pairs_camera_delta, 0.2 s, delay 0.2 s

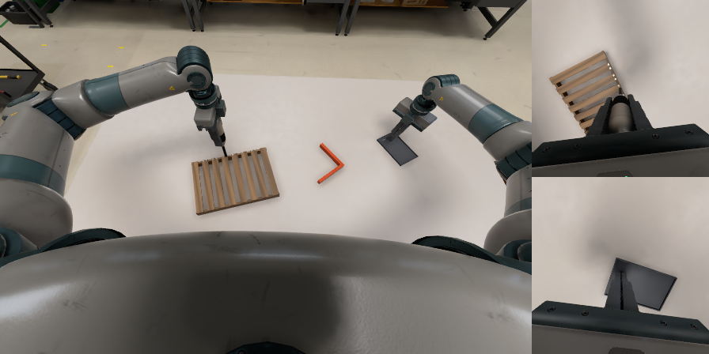R 547 -173 842, 0 42 91, 61 72 -33, 2. L -161 -137 671, -1 41 91, 5 -91 41, 36. Base. Camera 708, 0 -42 -91

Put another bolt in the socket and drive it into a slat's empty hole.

R: position x=-1 y=-6 z=-13 rotation rx=-0.1 ry=-0.2 rz=-0.2 grip=+2 | L: position x=+0 y=+2 z=+3 rotation rx=-0.3 ry=+0.3 rz=-0.1 grip=-35 | base forward=+0 left=+0 turn_left=+0.0
